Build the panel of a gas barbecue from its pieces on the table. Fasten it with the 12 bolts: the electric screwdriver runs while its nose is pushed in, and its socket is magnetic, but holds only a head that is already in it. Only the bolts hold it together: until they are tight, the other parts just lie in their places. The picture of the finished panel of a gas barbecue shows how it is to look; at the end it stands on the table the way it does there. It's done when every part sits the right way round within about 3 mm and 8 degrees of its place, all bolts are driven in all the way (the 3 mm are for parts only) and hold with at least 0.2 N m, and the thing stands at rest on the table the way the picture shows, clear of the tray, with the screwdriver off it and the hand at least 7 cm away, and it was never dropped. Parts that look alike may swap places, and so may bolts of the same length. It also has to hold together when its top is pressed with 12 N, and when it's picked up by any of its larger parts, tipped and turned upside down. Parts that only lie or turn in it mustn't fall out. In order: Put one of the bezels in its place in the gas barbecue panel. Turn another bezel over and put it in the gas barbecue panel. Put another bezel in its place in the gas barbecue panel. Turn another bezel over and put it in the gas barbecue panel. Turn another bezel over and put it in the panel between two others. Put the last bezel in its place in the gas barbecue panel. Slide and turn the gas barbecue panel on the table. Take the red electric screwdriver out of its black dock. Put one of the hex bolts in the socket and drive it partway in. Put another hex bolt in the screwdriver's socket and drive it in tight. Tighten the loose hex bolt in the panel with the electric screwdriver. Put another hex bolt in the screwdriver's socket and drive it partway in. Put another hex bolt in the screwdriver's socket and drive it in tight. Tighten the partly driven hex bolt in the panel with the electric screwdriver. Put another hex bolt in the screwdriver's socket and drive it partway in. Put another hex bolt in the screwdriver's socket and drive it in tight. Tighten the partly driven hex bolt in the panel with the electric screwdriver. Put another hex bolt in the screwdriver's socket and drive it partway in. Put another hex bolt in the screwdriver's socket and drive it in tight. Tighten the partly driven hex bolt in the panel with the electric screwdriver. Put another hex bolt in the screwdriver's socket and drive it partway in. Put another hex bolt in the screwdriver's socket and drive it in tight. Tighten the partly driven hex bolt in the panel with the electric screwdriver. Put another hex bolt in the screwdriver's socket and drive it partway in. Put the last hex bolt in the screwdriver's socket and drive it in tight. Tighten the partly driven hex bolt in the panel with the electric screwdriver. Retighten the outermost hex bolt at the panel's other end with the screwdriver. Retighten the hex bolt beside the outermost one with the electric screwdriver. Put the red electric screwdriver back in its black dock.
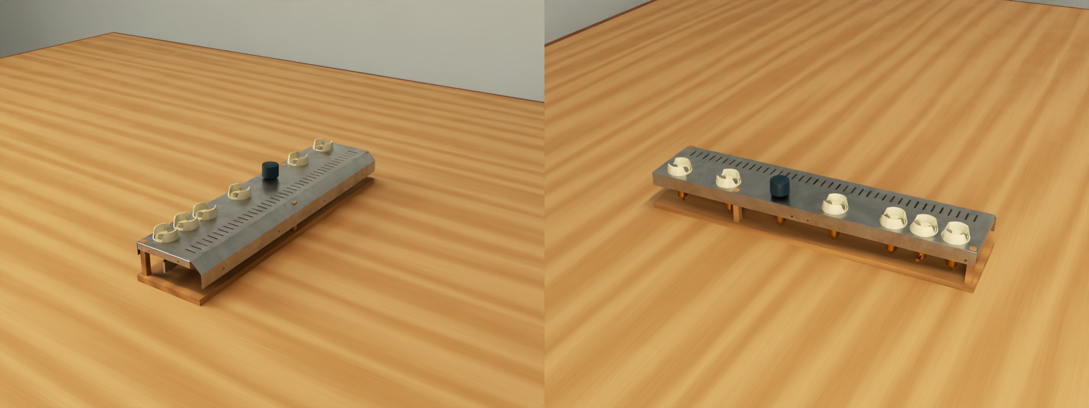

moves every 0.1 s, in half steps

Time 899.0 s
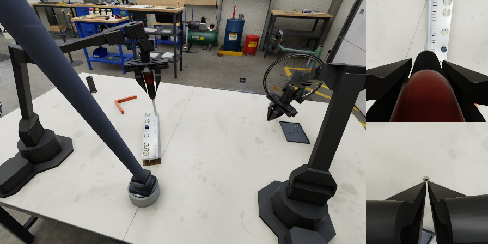C538 R602632426471596507467484593002 L473583405510599497401510497034

R361454484507502534500 L503482500
R361456484506502535500
R360454483505502534500
R358454481503502535500
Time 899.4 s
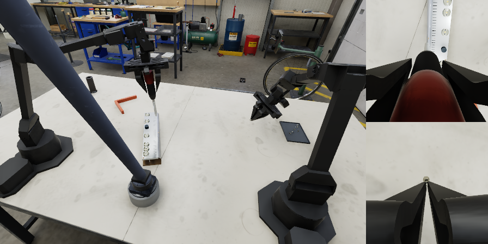C538 R580629423454588507472478593002 L473583405510599497401510497034

R358452481500502534500
R360454480500502534500
R360454480497502534500
R359456478496502535500
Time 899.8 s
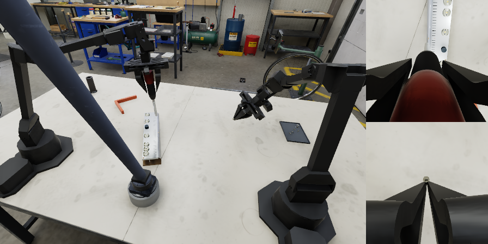C538 R561626420440580504476477594002 L473583405510599497401510497034

R360464477492502533500
R360470477489502533500
R362472476486504532500
R360474477485504533500
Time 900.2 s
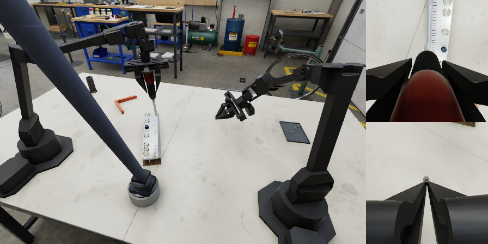C538 R536621415426567500481480596002 L473583405510599497401510497034

R361470482485504533500
R359466486485504531500
R359464488485504531500
R357462490485504531500
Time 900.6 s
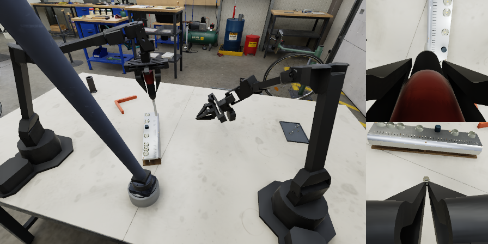C538 R515618412416554495486487598002 L473583405510599497401510497034

R357462487482504530500
R362466486481504528500
R369470486481504526500
R379476489485502523500
